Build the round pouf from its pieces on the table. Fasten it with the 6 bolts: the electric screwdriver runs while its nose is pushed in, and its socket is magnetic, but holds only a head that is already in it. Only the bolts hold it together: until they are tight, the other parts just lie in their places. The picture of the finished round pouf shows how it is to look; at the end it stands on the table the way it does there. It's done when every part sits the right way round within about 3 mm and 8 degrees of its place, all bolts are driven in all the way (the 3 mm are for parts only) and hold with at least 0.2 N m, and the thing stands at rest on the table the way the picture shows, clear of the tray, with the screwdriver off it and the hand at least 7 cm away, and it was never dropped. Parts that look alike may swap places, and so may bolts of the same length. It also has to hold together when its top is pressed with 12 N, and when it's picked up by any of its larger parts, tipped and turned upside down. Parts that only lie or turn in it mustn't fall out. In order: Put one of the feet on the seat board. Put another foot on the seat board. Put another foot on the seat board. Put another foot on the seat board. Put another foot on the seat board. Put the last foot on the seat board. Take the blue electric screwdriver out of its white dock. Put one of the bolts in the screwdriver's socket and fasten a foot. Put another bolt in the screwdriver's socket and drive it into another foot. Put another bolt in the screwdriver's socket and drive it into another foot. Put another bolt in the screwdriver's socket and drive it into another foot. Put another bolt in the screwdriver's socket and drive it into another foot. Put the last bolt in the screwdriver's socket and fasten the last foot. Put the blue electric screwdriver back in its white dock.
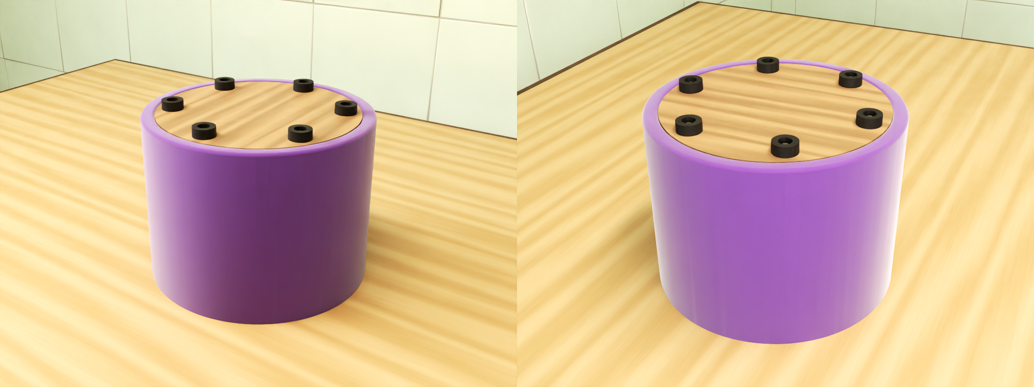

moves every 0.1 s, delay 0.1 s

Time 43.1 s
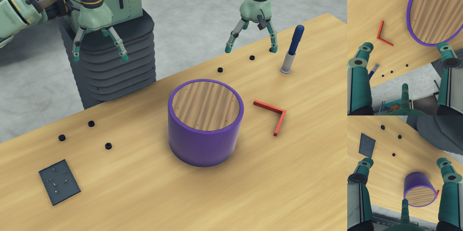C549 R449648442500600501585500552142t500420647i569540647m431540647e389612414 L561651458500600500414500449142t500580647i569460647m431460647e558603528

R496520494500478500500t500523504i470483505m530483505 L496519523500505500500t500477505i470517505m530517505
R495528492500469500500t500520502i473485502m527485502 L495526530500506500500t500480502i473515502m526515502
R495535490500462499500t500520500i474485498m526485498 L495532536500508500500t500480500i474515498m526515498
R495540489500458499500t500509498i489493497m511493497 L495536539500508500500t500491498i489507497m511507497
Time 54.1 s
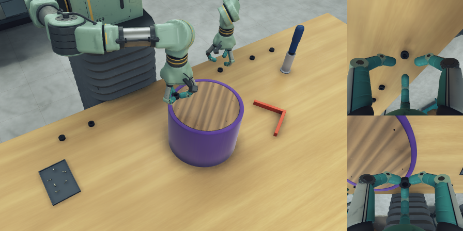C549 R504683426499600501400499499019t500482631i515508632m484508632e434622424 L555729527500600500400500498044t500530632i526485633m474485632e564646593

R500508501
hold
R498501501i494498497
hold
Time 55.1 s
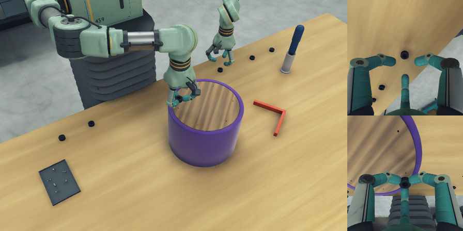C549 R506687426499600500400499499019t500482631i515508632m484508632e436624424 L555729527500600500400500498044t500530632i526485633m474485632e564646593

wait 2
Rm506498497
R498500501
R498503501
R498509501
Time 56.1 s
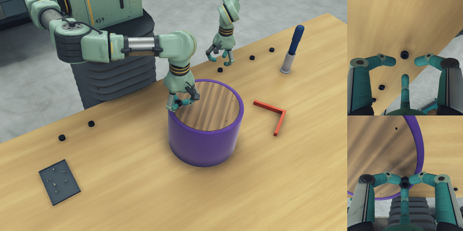C549 R506691427499600500400499499019t500482631i515508632m484508632e435627423 L555729527500600500400500498044t500530632i526485633m474485632e564646593

R498508500
R498504500
R498502500
R498502500
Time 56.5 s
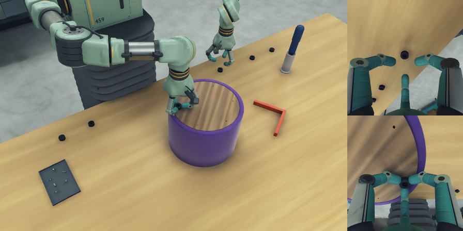C549 R505695426499600500400499499019t500482631i515508632m484508632e435630423 L555729527500600500400500498044t500530632i526485633m474485632e564646593

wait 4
Rm507499497
hold
Rt500502499i496498498m504499498
Rt500501500i499499500m501500500
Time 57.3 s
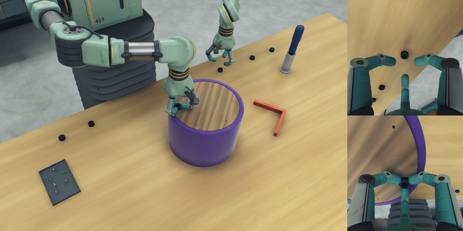C549 R505696426499600500400499499019t500482631i515508632m484508632e435630423 L555729527500600500400500498044t500530632i526485633m474485632e564646593

Rt500499500i501500500m499500500
Rt500497500i502501500m498501500
Rt500496500i503502500m497502500
R498500501t500494500i506504500m495504500
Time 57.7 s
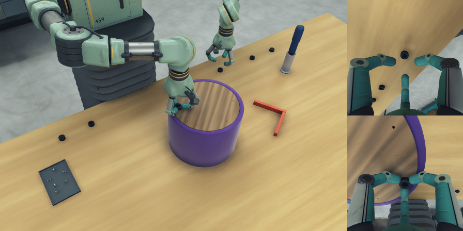C549 R505696426499600500400499499021t500481632i516508631m483508632e435630423 L555729527500600500400500498044t500530632i526485633m474485632e564646593

Rt500490502i510507501m491507501
Rt500489503i511507502m490507502
Rt500491503i509506502m491506502
Ri502501501m498502501
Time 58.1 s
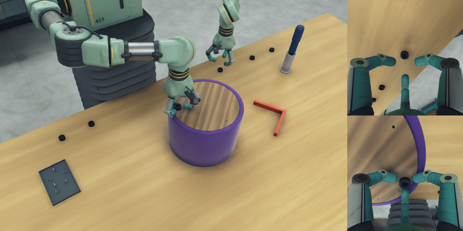C549 R505696426499600500400499499040t500472632i524514632m476514632e435630423 L555729527500600500400500498044t500530632i526485633m474485632e564646593

Rt500500501i495497499m505497499
Rt500503500i491495497m509495497
hold
Rt500503499
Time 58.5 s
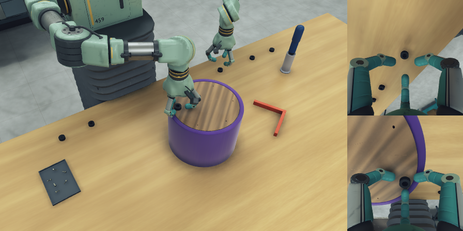C549 R505695426500600500400500499039t500469633i523513631m478513631e435630423 L555729527500600500400500498044t500530632i526485633m474485632e564646593

Rt500501500i505503502m495503502
Ri506503503
Rt500499501
hold
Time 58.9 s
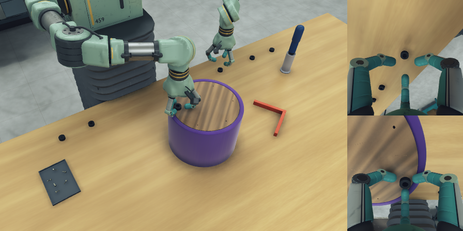C549 R505696426500600500400500499036t500472632i521513631m479512631e435630422 L555729527500600500400500498044t500530632i526485633m474485632e564646593

Rt500499501i502501501m498501501
Ri503502502m498501502
hold
Rm498501502
Rt500499501i503502502
hold
Rm497502502
Ri503502502
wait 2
Ri503502502
hold
Rm497502501
Rt500499500
Rm497502502
hold
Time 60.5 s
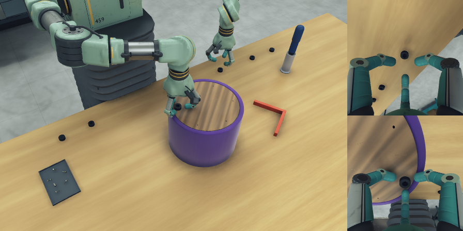C549 R505695426499600500400499499043t500470633i525514632m475515632e435630423 L555729527500600500400500498044t500530632i526485633m474485632e564646593

Rm497501502
Ri504502502
hold
Rt500501500
hold
hold
Ri503502503
hold
Rm498500502
hold
hold
Ri503503502
hold
hold
Rm498500501
hold
hold
hold
hold
hold
Rm499500501
hold
hold
hold
hold
hold
Rm499499501
hold
hold
hold
hold
Ri502503501m499499500
hold
hold
hold
hold
hold
Ri502502502
hold
hold
Ri501502502
Rm500500501
hold
hold
hold
Ri501502502m500500501
hold
hold
hold
hold
Ri501502502
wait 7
Ri501501502
hold
Rm501500501
hold
Rm501501501
hold
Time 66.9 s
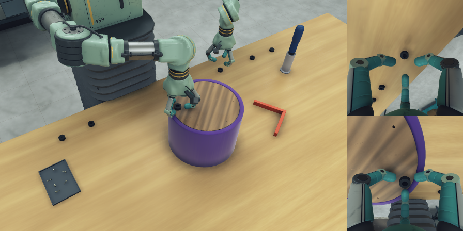C549 R505695426499600500400499499042t500471633i525515633m475514633e435630423 L555729527500600500400500498044t500530632i526485633m474485632e564646593

Rm500501500
hold
hold
hold
hold
hold
hold
hold
hold
hold
hold
hold
hold
Rm499501501
Rm499501500
hold
Ri502501501
hold
hold
Rm499500501
hold
Ri502501502
hold
hold
Rm499499501
hold
hold
hold
hold
hold
hold
hold
hold
hold
hold
hold
Ri502502503
hold
hold
hold
Rm499500501
hold
hold
Ri502502502
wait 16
Ri503502502
hold
Ri503502501
hold
hold
hold
hold
hold
hold
hold
Ri502501502
hold
hold
hold
Rm498500501
hold
hold
hold
Ri501501502
hold
hold
hold
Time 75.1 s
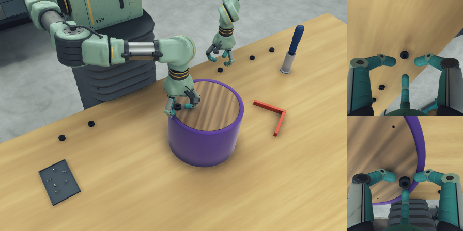C549 R505695426499600500400499499042t500471633i525515633m475515633e435630423 L555729527500600500400500498044t500530632i526485633m474485632e564646593

hold
Ri502502502
hold
hold
hold
hold
hold
hold
Rm499501501
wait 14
Ri502501503
hold
hold
Rm499500501
hold
Ri503501502
R499501501 L499499500
R499497500 L499501500
R498491500 L499505500
R496482500 L499512500
R492475501i500500499m500500499 L499517500
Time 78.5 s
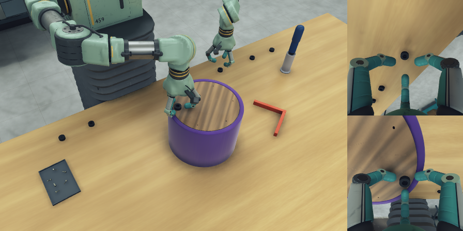C549 R505694426499600500400499499044t500471633i527515635m474515634e435629423 L555730527500600500400500498044t500530632i526485633m474485632e564646592

R483473502i498499498m501500499 L499519499
R473477502 L500519499
R461485502 L500516500e503506492
R452493503 L499512501
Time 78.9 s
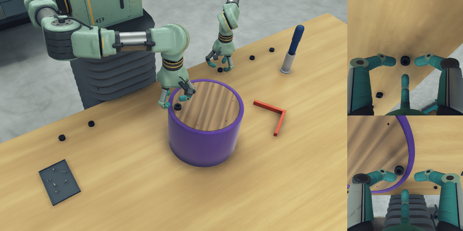C549 R499686427499600500400499499042t500471633i526514633m475515633e430624421 L556738526500600500400500498044t500530632i526485633m474485632e566647589

R445500503 L498508501
R443504503 L498504500
R443510503500501500500
R444516503t500499500
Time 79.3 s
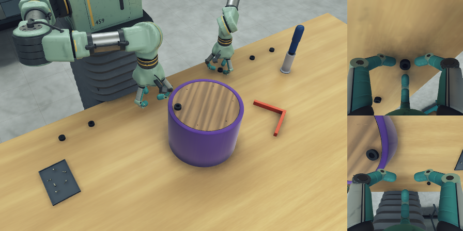C549 R483686427500600500400500499042t500471633i526514633m475515633e414623415 L555741526500600500400500498044t500530632i526485633m474485632e566648588

R446519502
R446520502
R445521502
R444521502
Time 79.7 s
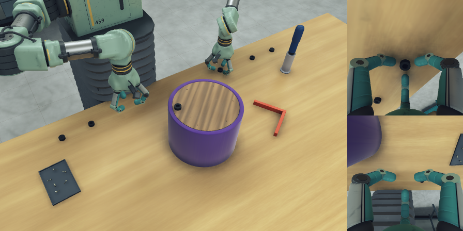C549 R464692428500600500400500499043t500470633i526514633m475515633e396626410 L555741526500600500400500498044t500530632i526485633m474485632e566648588

R444522503
R445522503
R445522504
R444521503500500500500m499500500
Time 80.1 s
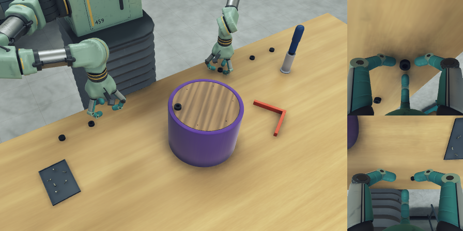C549 R442701429500600500400500499043t500470633i526514633m475515633e378632409 L555741526500600500400500498044t500530632i526485633m474485632e566648588

R445522502
R445523502
R446524502
R446523503
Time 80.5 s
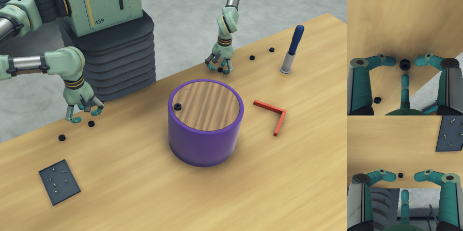C549 R423709430500600500400500499043t500470633i526514633m474515633e358637413 L555741526500600500400500498044t500530632i526485633m474485632e566648588

R446523504
R449522505
R456522505
R466523504
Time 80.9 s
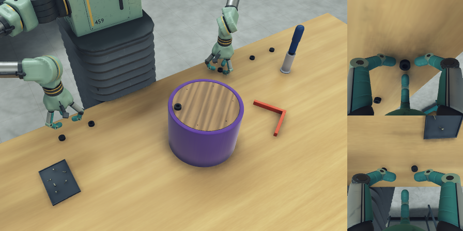C549 R405718431500600500400500499043t500470633i526514633m474515633e339643422 L555741526500600500400500498044t500530632i526485633m474485632e566648588

R478524502
R488524499 L500499501
R494519498
R498512498
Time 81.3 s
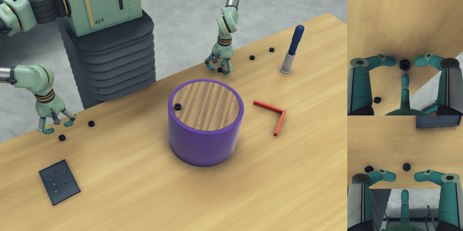C549 R397726431500600500400500499043t500470633i526514633m474515633e330647428 L555741526500600500400500498044t500530632i526485633m474485632e566648588

R499506499
hold
hold
hold
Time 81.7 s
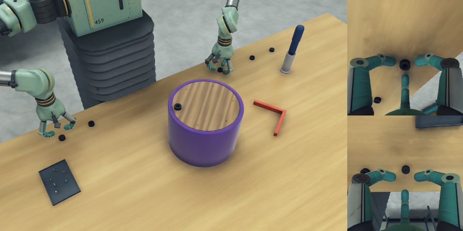C549 R397729431500600500400500499043t500470633i526514633m474515633e330648428 L555741527500600500400500498044t500530632i526485633m474485632e566648588

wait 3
L499500501
L499501501
L499502501
L499502500
L499502500
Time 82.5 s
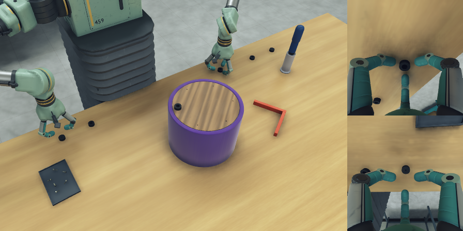C549 R397729431500600500400500499043t500470633i526514633m474515633e330648428 L555741527500600500400500498044t500530632i526485633m474485632e566649588

L500502500
L500502501
L500502501
L500502501
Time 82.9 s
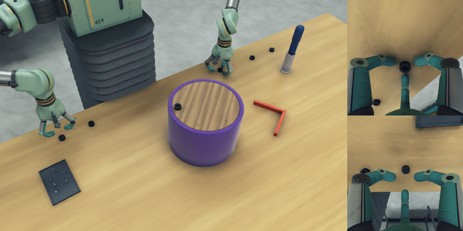C549 R397729431500600500400500499043t500470633i526514633m474515633e330648428 L555743526500600500400500498044t500530632i526485633m474485632e566649587

L499499501
L499498500
hold
hold
L500499501
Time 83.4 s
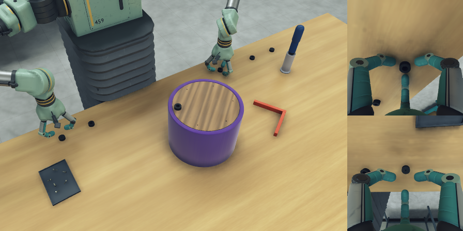C549 R397729431500600500400500499043t500470633i526514633m474515633e330648428 L555743526500600500400500498044t500530632i526485632m474485632e566649587

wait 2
Lt500491500i494504500m506503500
Lt500487500i490506500m510506500
Lt500488500i490506500m510506500
Lt500491500i490505500m510506500
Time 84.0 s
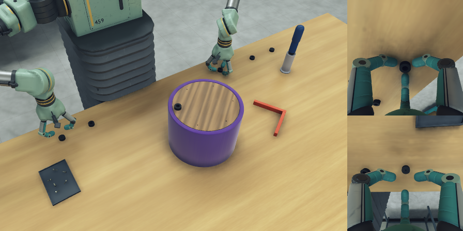C549 R397729431500600500400500499043t500470633i526514633m474515633e330648428 L555743526500600500400500498032t500522633i521488633m478488632e566649587

Lt500502499i498501499m502501499
Lt500502498i496502497m503501497
Lt500499497i495503495m505502495
Lt500498498
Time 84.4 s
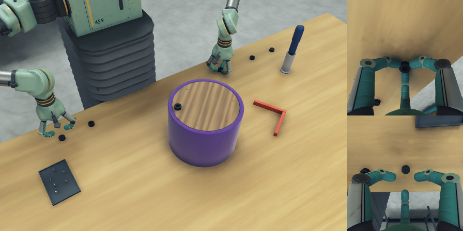C549 R397729431500600500400500499043t500470633i526514633m474515633e330648428 L555743526500600500400500498021t500518632i516491633m483491633e566649587

Lt500497499i494503497m506503498
Lt500497499i494502498
hold
hold
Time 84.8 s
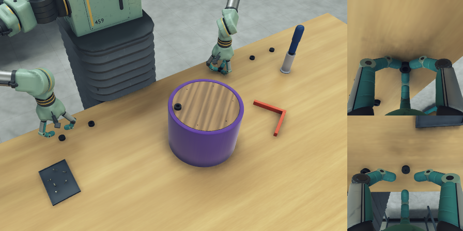C549 R397729431500600500400500499043t500470633i526514633m474515633e330648428 L555743527500600500400500498020t500518631i515492632m484492632e566649587

Li494502497m506503497
hold
hold
hold
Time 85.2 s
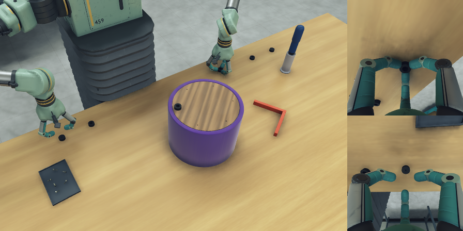C549 R397729431500600500400500499043t500470633i526514633m474515633e330648428 L555743526500600500400500498020t500518631i515492632m484492632e566649587

L499497500
L499493500
L499486499m506502496
L499478497
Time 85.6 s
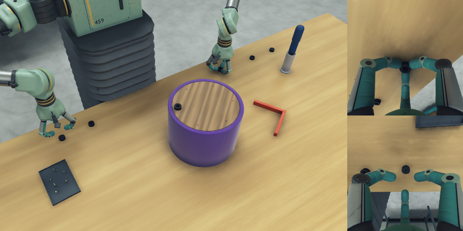C549 R397729431500600500400500499043t500470633i526514633m474515633e330648428 L555742526500600500400500498020t500518631i515492632m484492632e566649587

L498470491
L498464481
L497461472
L496459464
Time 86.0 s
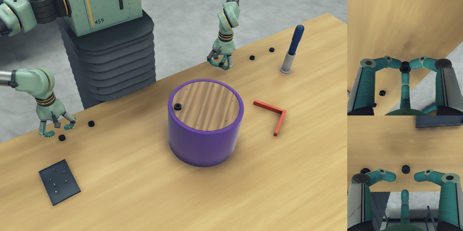C549 R397729431500600500400500499043t500470633i526514633m474515633e330648428 L555731522500600499400500498019t500518631i515492632m485492632e566647588

L495459459
L495457456
L494456455
L493455455
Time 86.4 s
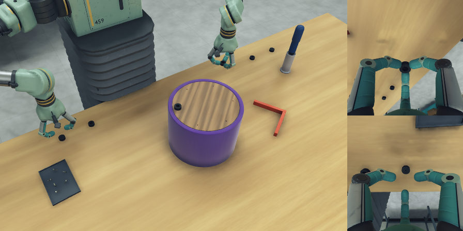C549 R397729430500600500400500499043t500470633i526514633m474515633e330648428 L554717507500600500400500498019t500518631i515492632m485492631e570642576

L492456455
L492457454
L493458455
L495460456
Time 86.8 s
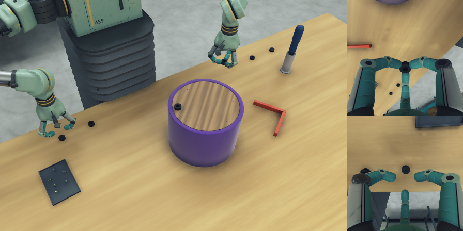C549 R397729431500600500400500499043t500470633i526514633m474515633e330648428 L551702491500600500400500498019t500518631i515492632m485492631e571634560

L497461457
L497463457
L496467456
L496474454
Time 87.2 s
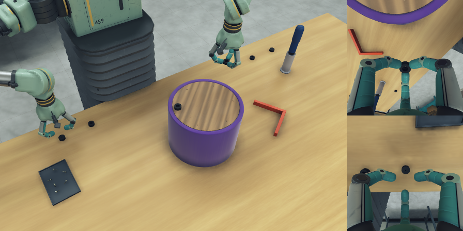C549 R397729431500600500400500499043t500470633i526514633m474515633e330648428 L550689475500600500400500498019t500518631i515492632m485492631e569626545

L496483452m505502498
L497490450
L496494449
L495495449m506502497
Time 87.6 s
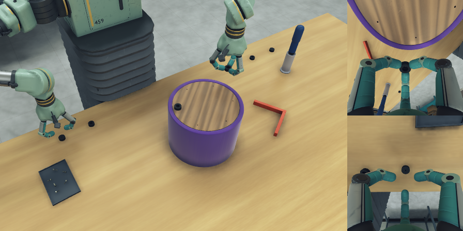C549 R397729430500600500400500499043t500470633i526514633m474515633e330648428 L549683458500600500400500498020t500518631i515492632m484492632e565621529

L494495448
L493496448
L493497447
L494497446
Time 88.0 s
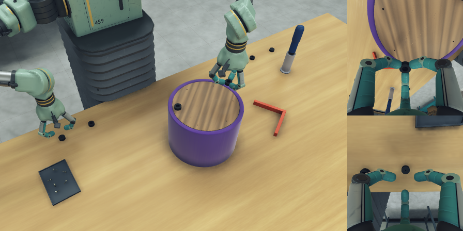C549 R397729430500600500400500499043t500470633i526514633m474515633e330648428 L547682439499600500400499498020t500518631i515492632m484492632e557620511

L494497446
L494500451
L495503459
L497508470
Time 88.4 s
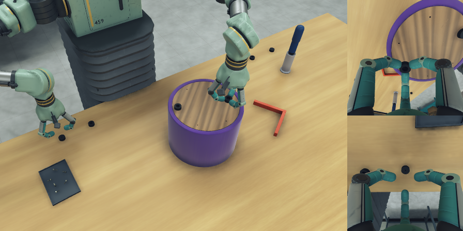C549 R397729430500600500400500499043t500470633i526514633m474515633e330648428 L545682422499600500400499498019t500518631i515492632m484492632e543622493

L498511481
L499511492
L500508498
L500504501
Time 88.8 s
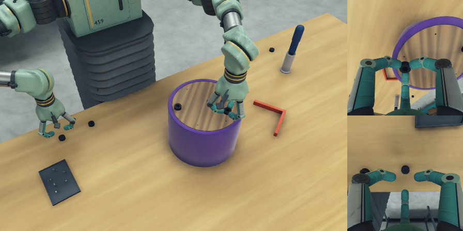C549 R397729430500600500400500499043t500470633i526514633m474515633e330648428 L543686412500600500400500498019t500518631i515492632m484492632e534627483

hold
hold
hold
hold
